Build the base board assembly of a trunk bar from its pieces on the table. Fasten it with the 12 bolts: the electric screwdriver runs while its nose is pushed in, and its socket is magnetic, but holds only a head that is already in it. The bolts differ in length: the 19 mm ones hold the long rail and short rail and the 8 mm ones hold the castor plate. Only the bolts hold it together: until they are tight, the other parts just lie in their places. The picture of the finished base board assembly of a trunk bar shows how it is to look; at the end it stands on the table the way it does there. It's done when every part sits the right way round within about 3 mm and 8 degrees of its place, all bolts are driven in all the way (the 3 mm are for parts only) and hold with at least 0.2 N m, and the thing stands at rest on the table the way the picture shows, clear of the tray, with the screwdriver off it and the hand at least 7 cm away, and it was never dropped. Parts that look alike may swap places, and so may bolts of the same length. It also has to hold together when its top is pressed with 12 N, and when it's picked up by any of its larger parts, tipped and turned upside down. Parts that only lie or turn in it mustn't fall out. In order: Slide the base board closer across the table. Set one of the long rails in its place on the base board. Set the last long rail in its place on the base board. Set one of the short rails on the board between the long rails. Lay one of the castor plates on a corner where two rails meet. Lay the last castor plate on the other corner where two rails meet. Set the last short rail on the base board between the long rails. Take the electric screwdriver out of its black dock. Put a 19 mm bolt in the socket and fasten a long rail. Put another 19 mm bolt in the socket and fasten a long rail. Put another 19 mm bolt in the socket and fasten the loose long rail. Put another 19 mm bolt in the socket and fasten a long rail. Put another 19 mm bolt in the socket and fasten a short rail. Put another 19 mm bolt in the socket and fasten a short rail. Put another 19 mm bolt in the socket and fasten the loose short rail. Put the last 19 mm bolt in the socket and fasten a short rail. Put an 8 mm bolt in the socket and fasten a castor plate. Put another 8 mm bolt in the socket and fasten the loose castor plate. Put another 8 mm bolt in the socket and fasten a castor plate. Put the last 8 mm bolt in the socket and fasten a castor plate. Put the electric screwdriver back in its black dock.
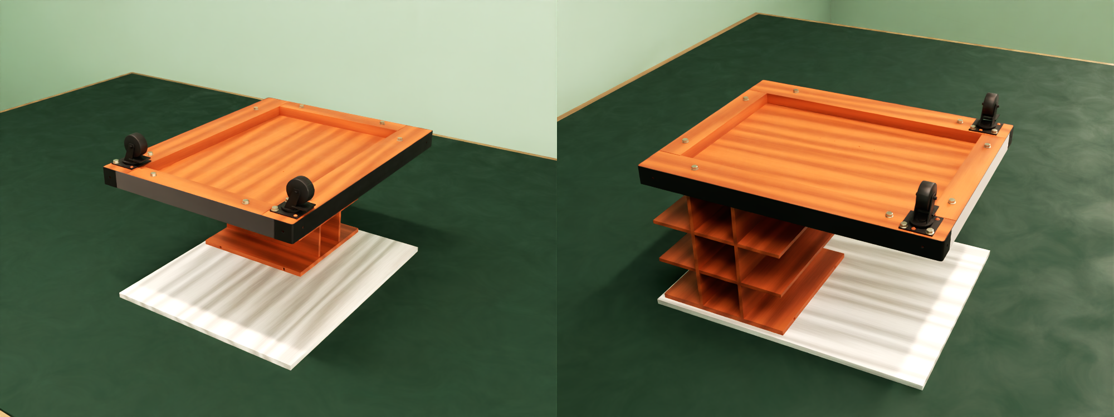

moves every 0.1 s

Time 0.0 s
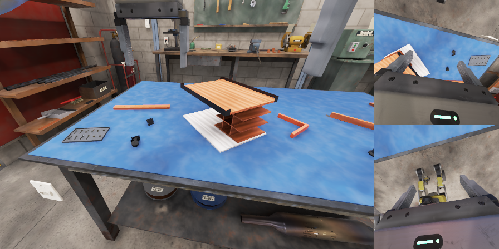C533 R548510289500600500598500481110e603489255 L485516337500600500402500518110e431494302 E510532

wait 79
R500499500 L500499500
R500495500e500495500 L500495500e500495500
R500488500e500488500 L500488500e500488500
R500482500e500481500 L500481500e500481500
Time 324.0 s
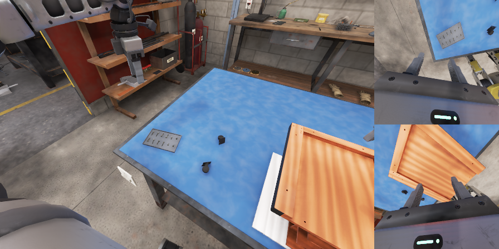C546 R596560289499600500522500403070e626528227 L459563370500600500551500414060e413515317 E522545

R509500486500504500500 L521500504500504500500
R507500489500503500500 L516500503500503500500
R504500494 L509500502500502500500
L503500501
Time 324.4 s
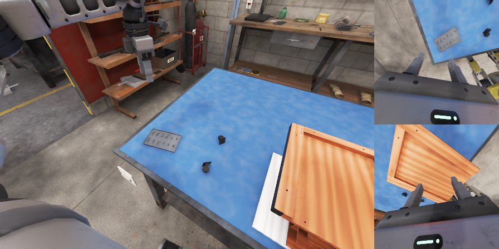C546 R599560284499600500517501402070e627528221 L467563372500600499547500412060e418515320 E522545

R500500499 L501500501
L501500500
Le500496499
hold
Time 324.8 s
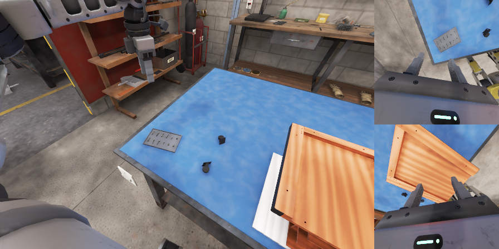C546 R600560284499600500517500402070e627528221 L468563372500600499547500412060e419514320 E522545

hold
R500500500
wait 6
L501501500
L507505498500501500500
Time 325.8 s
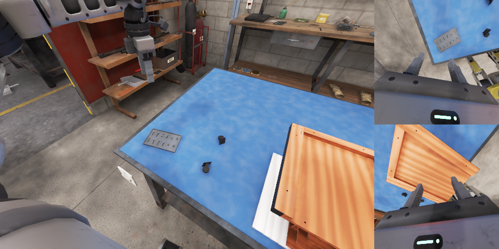C546 R600560284499600500517500402070e627528221 L468563372500600499547500412060e419514320 E522545

L515511495500503500500
L527517492500506500500
L536523491500508500500
L540527491500509500500
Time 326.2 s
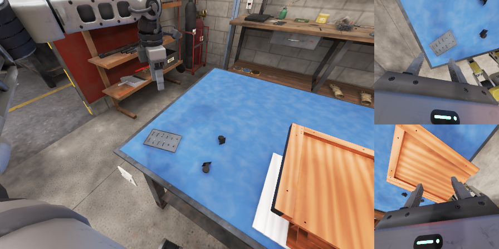C546 R600560284499600500517500402070e627528221 L478570369500600499540500408060e424516323 E522545

L539528492500508500500
L539527491500508499500
L540526490500509499500
L540527490500509500500
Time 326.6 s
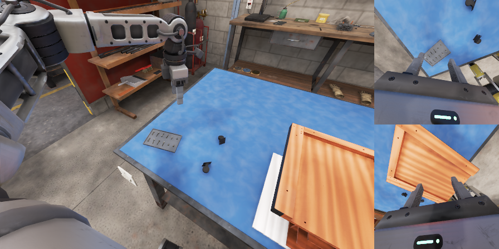C546 R600560284499600500517500402070e627528221 L495582365500600499528499404060e435520327 E522545

L540529490500509500500
L540530490501509499500e532511505
L539530490501508499500
L540529490500508500500
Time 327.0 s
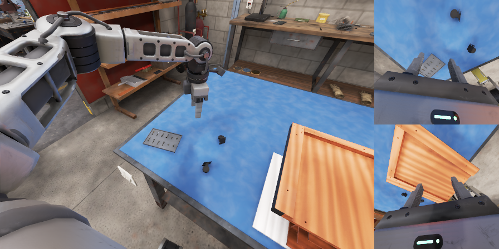C546 R600560284499600500517500402070e627528221 L510592361500600500517500401060e449525329 E522545

L542528489500509500500
L542528488500509500500
L539527488500509499500
L535524491501508499500
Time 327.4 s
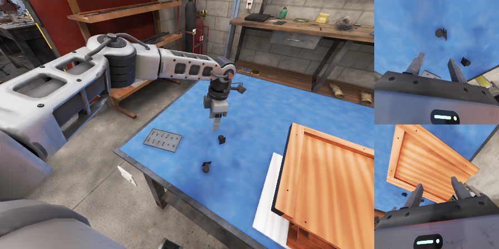C546 R600559284499600500517500402070e627528221 L529606356500600499502499400060e466533328 E522545

L530520495501506500500
L522515497500504500500
L513511498500503499500
L506506500
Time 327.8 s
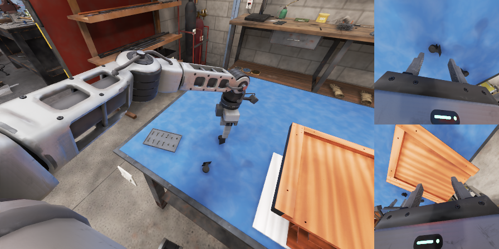C546 R600559284499600500517500402070e627528221 L538612354500600499496499400060e476538324 E522545

L502502500
hold
hold
hold
hold
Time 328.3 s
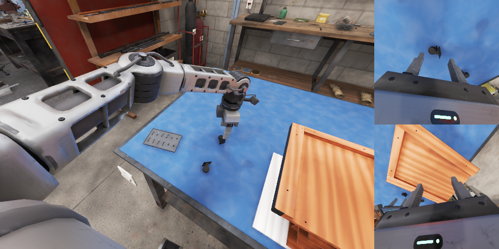C546 R600559284499600500517500402070e627528221 L539613354500600500495500400060e477539324 E522545

hold
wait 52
L500500500500500500497
L500501500499507500507
L500503500497516498496
